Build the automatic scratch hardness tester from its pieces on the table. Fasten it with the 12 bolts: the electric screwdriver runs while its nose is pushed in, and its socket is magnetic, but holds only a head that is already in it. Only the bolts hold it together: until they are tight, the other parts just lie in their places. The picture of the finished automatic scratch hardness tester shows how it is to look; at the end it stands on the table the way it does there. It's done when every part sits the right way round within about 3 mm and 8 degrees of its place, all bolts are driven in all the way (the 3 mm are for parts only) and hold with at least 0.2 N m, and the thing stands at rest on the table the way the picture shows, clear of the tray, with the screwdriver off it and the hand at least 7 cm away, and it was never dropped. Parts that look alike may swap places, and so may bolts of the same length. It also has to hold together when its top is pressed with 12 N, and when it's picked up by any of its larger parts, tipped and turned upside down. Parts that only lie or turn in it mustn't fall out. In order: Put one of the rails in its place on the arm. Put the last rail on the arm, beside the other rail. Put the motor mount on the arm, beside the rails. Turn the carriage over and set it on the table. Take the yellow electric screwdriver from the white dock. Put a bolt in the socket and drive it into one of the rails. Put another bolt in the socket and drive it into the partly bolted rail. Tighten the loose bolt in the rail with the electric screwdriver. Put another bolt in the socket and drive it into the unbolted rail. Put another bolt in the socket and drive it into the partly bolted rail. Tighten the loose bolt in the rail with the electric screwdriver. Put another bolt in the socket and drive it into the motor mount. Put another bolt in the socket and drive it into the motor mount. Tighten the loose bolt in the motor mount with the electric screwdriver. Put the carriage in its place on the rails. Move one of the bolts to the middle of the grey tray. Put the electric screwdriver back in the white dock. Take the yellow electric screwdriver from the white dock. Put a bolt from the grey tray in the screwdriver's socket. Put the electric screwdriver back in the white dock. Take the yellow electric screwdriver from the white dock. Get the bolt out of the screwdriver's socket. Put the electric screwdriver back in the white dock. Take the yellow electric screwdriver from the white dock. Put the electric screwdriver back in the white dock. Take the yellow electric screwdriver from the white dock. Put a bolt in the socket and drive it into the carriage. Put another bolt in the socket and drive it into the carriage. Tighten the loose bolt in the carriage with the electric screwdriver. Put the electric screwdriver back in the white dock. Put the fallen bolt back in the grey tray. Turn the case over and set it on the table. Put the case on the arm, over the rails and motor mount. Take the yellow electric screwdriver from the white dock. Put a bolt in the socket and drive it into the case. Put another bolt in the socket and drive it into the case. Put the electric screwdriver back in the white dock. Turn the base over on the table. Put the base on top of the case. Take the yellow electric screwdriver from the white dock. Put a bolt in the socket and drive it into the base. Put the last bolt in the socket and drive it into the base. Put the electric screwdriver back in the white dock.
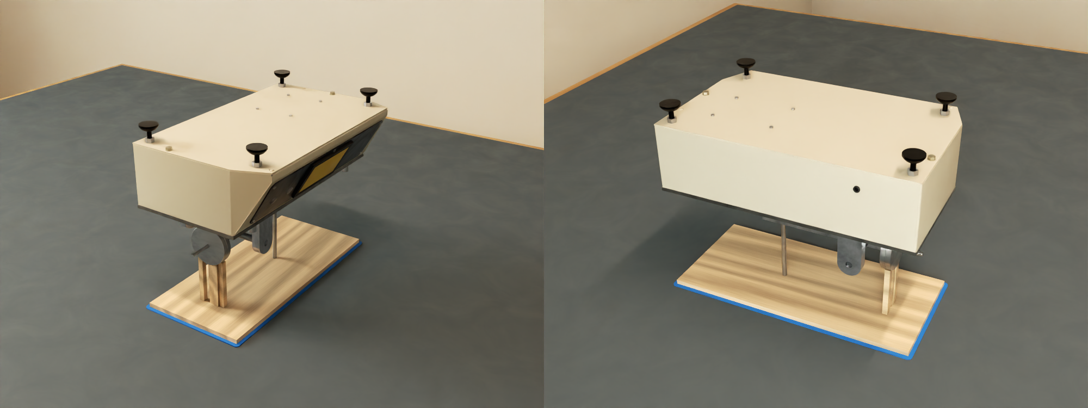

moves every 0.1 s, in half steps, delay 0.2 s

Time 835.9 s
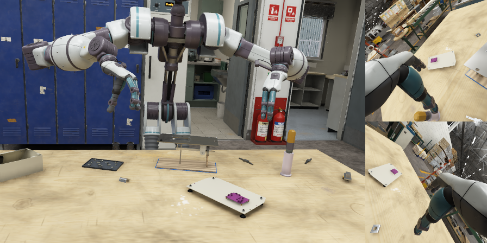C514 R447554528501595468572477434119t521486652i530630654m506630654e334521627 L587559570500600500533500595119t521514652i530370654m506370654e651525692

R481514531526508499500e498504506
R483510528522506499500
R485508524520504501500e500504504
R487504520516504500500
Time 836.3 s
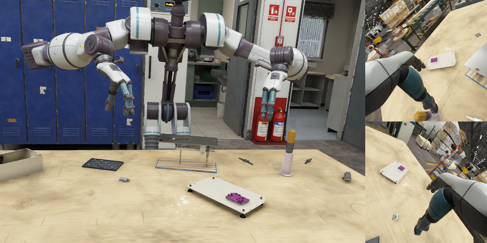C514 R443558536501599487568490427119t521486652i530630654m506630654e333521629 L587559570500600500533500595119t521514652i530370654m506370654e652525692

R492506516514502500500
R494504512510502500500
R498500506
R500498504502500500500
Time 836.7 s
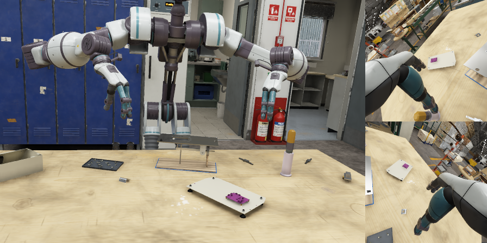C514 R440559540500600499566499425119t521486652i530630654m506630654e333521630 L587559570500600500533500595119t521514652i530370654m506370654e651525692

hold
hold
hold
hold
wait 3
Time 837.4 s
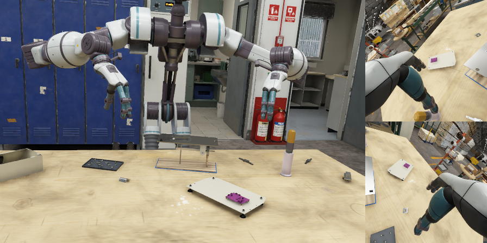C514 R440559541500600500566500425119t521486652i530630654m506630654e333520630 L587559570500600500533500595119t521514652i530370654m506370654e651525692

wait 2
B496500500
B484501500
B469503500
R498494510 B454504500
B445504500
B440504500
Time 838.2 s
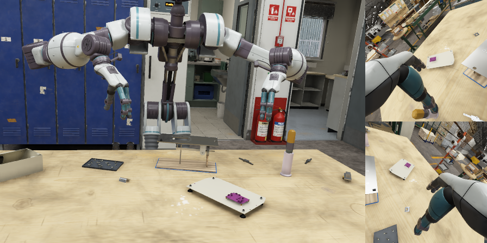C514 R440560545500600501566501425119t521486652i530630654m506630654e332521636 L586560574500600501533499594119t521514652i530370654m506370654e651525698

B442505500
B449504500
B460503500
B474502500
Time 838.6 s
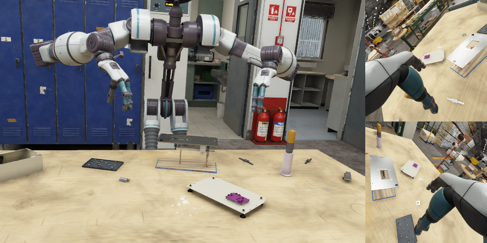C514 R436559572500600500566500425119t521486652i530630654m506630654e329520660 L583559601500600500533500594119t521514652i530370654m506370654e648525722

B489501500
hold
hold
hold
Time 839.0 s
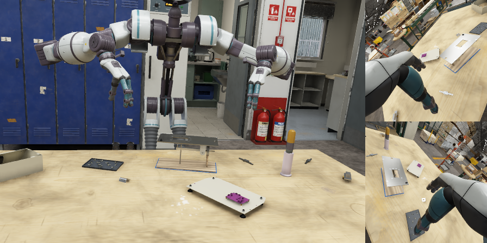C514 R435558585500600499566499425119t521486652i530630654m506630654e328520672 L582558614500600499533501595119t521514652i530370654m506370654e647525735

hold
hold
hold
hold
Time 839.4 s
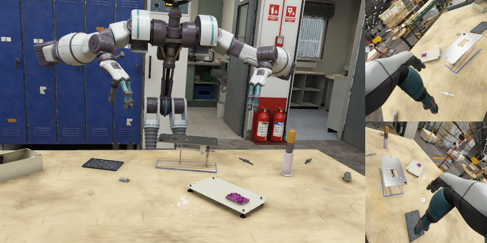C514 R435560583500600500566500425119t521486652i530630654m506630654e328520672 L582559612500600500533500595119t521514652i530370654m506370654e647525734

hold
hold
hold
hold
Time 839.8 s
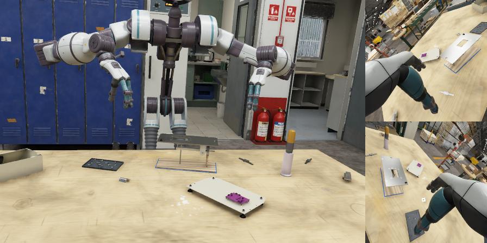C514 R435559583500600500566500425119t521486652i530630654m506630654e328520672 L582559612500600500533500595119t521514652i530370654m506370654e647525734

hold
hold
hold
hold
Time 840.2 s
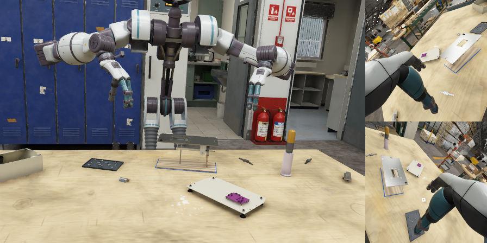C514 R435559584500600500566500425119t521486652i530630654m506630654e328520672 L582559613500600500533500595119t521514652i530370654m506370654e647525734

E511508
E528520
E540529
E536526
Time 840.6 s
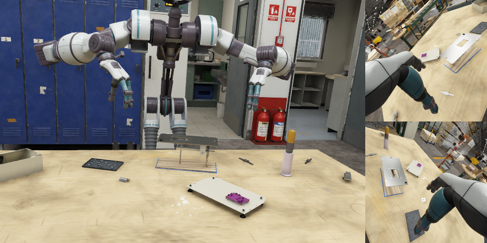C514 R435559583500600500566500425119t521486652i530630654m506630654e328520672 L582559612500600500533500595119t521514652i530370654m506370654e647525734

hold
hold
hold
hold
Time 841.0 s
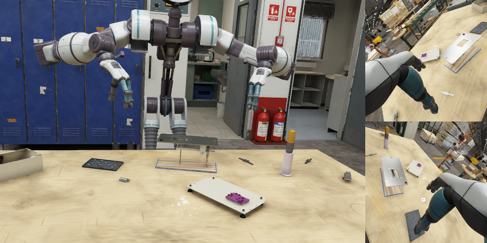C514 R435559583500600500566500425119t521486652i530630654m506630654e328520672 L582559612500600500533500595119t521514652i530370654m506370654e647525734

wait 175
Li498500500m500512500
Li495500500m500541491
Li493500499m501566465
Li494500499m502560445
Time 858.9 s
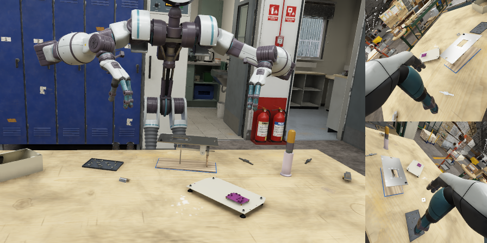C514 R435559583500600500566500425119t521486652i530630654m506630654e328520672 L582559612500600500533500595119t521514652i529370654m506377655e647525734

Lm500532453
Li497498499m500511476
Li498499500m501503492
Li499500500m501502494
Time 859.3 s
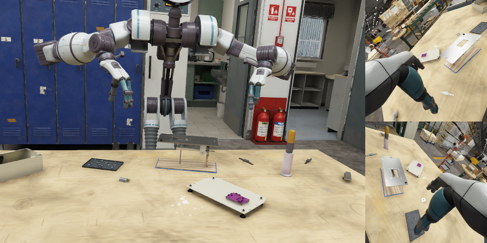C514 R435559583500600500566500425119t521486652i530630654m506630654e328520672 L582559612500600500533500595086t521514652i522371653m507443601e647525734

hold
hold
hold
hold
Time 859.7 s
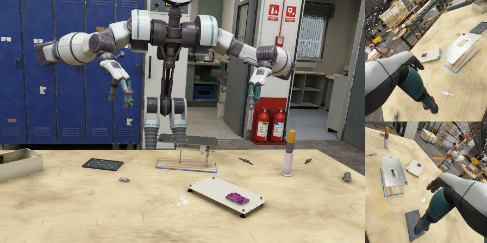C514 R435559583500600500566500425119t521486652i530630654m506630654e328520672 L582559612500600500533500595084t521514652i521374654m509446593e647525734

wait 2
L500504500t500498501i500503501
L500516498500504500500t500494502i500506501
L501536496502510502500t500491501i500509500
L502562492501518504500t500489501i500510500
L502582488501524504500t500489500i500510500
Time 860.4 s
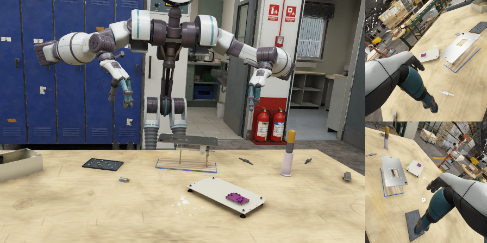C514 R435559583500600500566500425119t521486652i530630654m506630654e328520672 L582561612500600500535500594078t522511653i522379655m509446593e647526734

L503596484503526505500t500490500i500510500
L505600483503528507500t500490500i500511497
L505600483503530507500t500490499i500510492
L505600485503528505500t500490495i501509487
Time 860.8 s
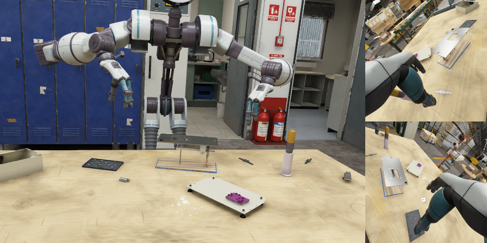C514 R435559583500600500566500425119t521486652i530630654m506630654e328520672 L582579610496600502550500586058t522497654i522392655m509446593e644532734

L503600486503528505500t501490489i503509484
L503598486503528505500t502490485i503509488
L503590486504526503500t501493487i502509493
L503578486504522503500t501493489i501510498
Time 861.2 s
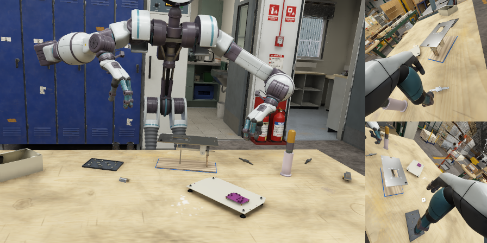C514 R435559583500600500566500425119t521486652i530630654m506630654e328520672 L583600607493600506568501574037t523483646i524406639m509446593e639542729

L502554490504516503500t500492494i500505500
L501532494502508500500t501490497i501505500
Lt500491499
hold
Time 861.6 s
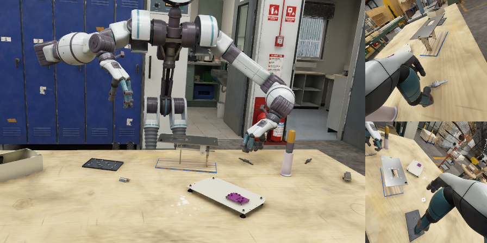C514 R435559583500600500566500425119t521486652i530630654m506630654e328520672 L583615604491599510578501563023t524474633i525416635m509446593e632550722

Lt500502499i500504499m500500499
L500500500t501499498i501508497m500500496
Lt501493497i502512495
Lm500500496
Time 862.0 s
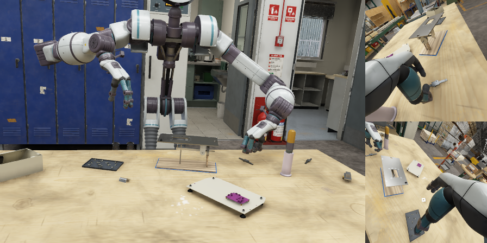C514 R435559583500600500566500425119t521486652i530630654m506630654e328520672 L583616604492599510578500563015t524468633i526420635m509446593e632551722

Lt500503502i499493503m500501500
L500500500t499503503m500500503
Lm500500503
Lm500499503
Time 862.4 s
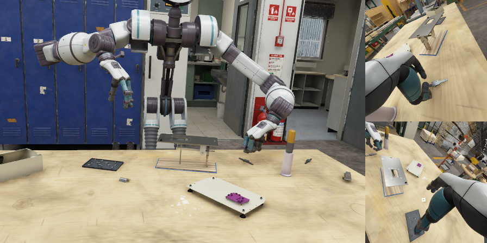C514 R435559583500600500566500425119t521486652i530630654m506630654e328520672 L583616604492599510578500563008t525464632i527425633m509446589e632551722

hold
Lm500500501
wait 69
L497508504
L494518509
L489530514
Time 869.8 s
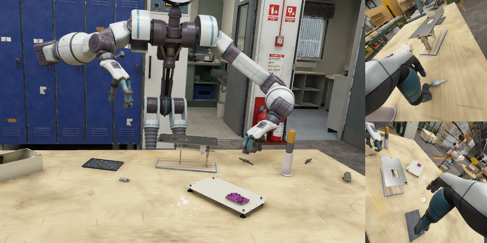C514 R435559583500600500566500425119t521486652i530630654m506630654e328520672 L583616604492599510578500563013t524465633i526418635m509446593e632551722

L485540515
L485542515
L489536512
L495524507
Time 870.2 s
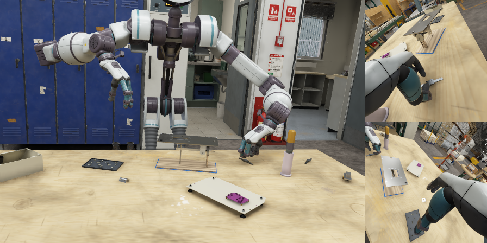C514 R435559583500600500566500425119t521486652i530630654m506630654e328520672 L581623607492599510578500563013t524465633i526418635m509446593e631553723

L497516504
L500506500
hold
hold
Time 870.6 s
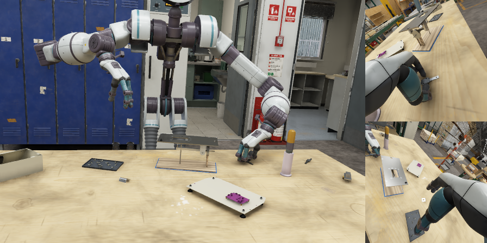C514 R435559583500600500566500425119t521486652i530630654m506630654e328520672 L580628608492599510578500563013t524465633i526418635m509446593e630555725

Lt500496500i500504500
Lt500495500i500505500
Li500505500
Li501505500
Li501505500
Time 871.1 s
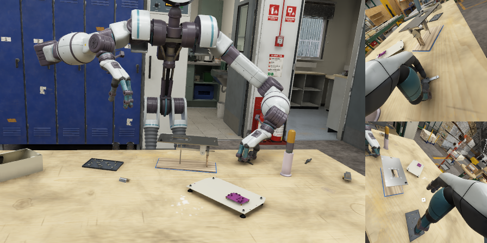C514 R435559583500600500566500425119t521486652i530630654m506630654e328520672 L580628608492599510578500563007t524462633i526422635m509446593e630555725

Lt500499500i500505500
Lt500497500i500501500
Lt500500499i500501499
Lt501497498i501503498m500500498
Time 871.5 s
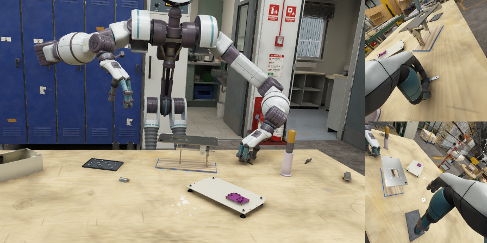C514 R435559583500600500566500425119t521486652i530630654m506630654e328520672 L580628608492599510578500563004t524460634i527427636m509446593e630555725

Lt501495497i501506497m500501496
Lt501494497i501506497
Lt500493497i501507497m500500496
Lm500500496
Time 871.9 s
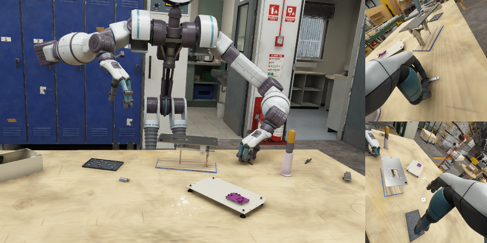C514 R435559583500600500566500425119t521486652i530630654m506630654e328520672 L580628608492599510578500563003t524460633i527427635m509446590e630555725

Lm500500496
Lm500500496
Lm500500496
Lm500500496
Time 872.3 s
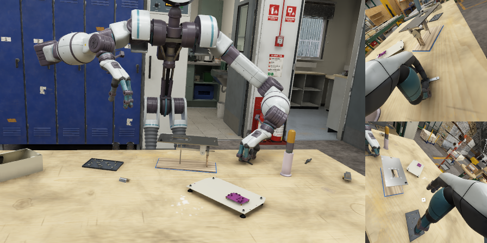C514 R435559583500600500566500425119t521486652i530630654m506630654e328520672 L580628608492599510578500563002t525459633i527427635m509446585e630555725

Lm500500496
Lm500499497
hold
Lm500498499
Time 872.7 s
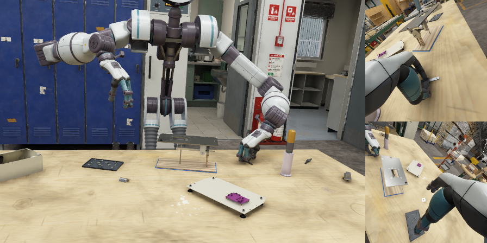C514 R435559583500600500566500425119t521486652i530630654m506630654e328520672 L580628608492599510578500563002t525459633i527427635m509446580e630555725

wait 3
L502496500
L500486500
L492468498500498500500
L480452496500494500500
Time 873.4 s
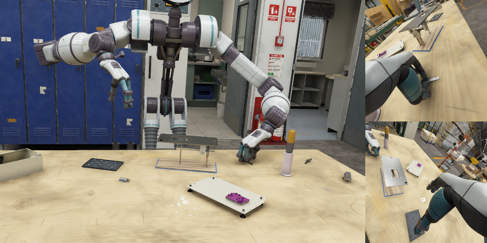C514 R435559583500600500566500425119t521486652i530630654m506630654e328520672 L580627608492599510578500563003t524459633i527428635m509444579e630555725

L462438495500488500500e515480499
L447428492500484500500
L439424490500480500500
L435422487500478502500
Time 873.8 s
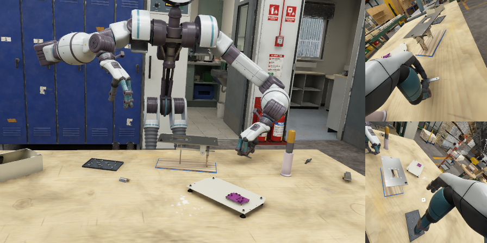C514 R435559583500600500566500425119t521486652i530630654m506630654e328520672 L576618608492599509575500566003t524459633i527428635m509444579e632552725

L429426486500476502500
L422432483500474500500
L414442483500472500500t500494498
L407454484500470500500
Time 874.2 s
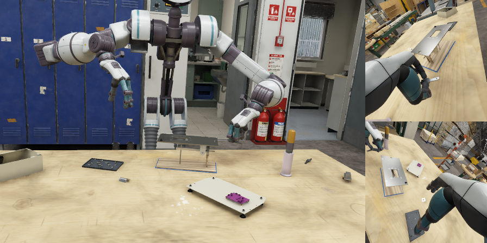C514 R435559583500600500566500425119t521486652i530630654m506630654e328521672 L562602605490599508563500577003t524459633i527428635m509444579e632551722

L403466483500468500500
L400476479498466500500t500493498i501507497
L398486478498466500500t500493497
L398494478500464500500
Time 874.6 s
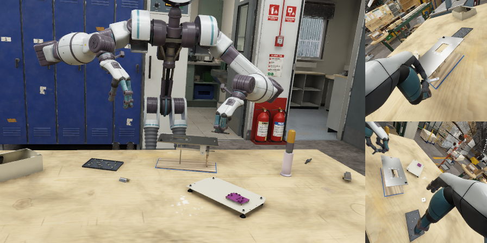C514 R435559583500600500566500425119t521486652i530630654m506630654e328521672 L543592601489599506545500589003t524459633i527428635m509444579e625557714

L396498480500464500500
L394498479498466500500
L402502481498468498500
L414510481500472498500
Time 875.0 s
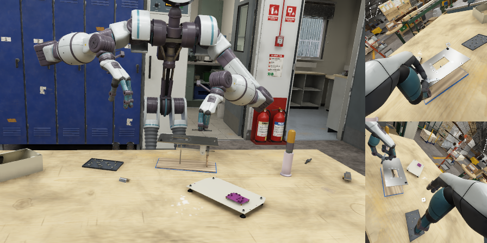C514 R435559583500600500566500425119t521486652i530630654m506630654e328521672 L521590597487599503520500598003t524459633i527428636m509444579e609569702

L437518488500480498500
L465520493498488498500
L486516497498494500500
L496508499
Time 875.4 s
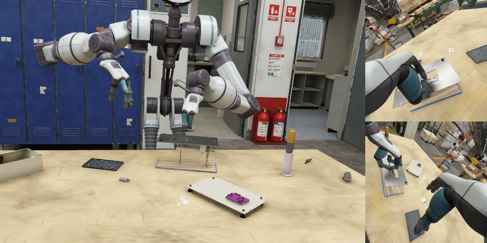C514 R435559583500600500566500425119t521486652i530630654m506630654e328521672 L503591593487599500500500600003t524459633i527428636m509444579e590578693

hold
hold
Li502508496
hold
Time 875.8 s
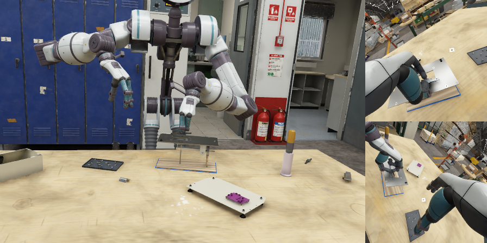C514 R435559583500600500566500425119t521486652i530630654m506630654e328521672 L502593592487599499497500600003t524459633i527428636m509444579e588580693

hold
hold
hold
hold
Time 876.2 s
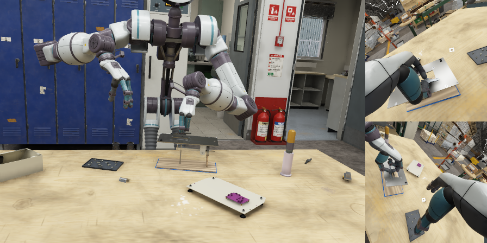C514 R435559583500600500566500425119t521486652i530630654m506630654e328521672 L501593592487599499497500600003t524459633i528428636m509444579e588580693

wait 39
Lt500494498
hold
hold
Lt500493497
hold
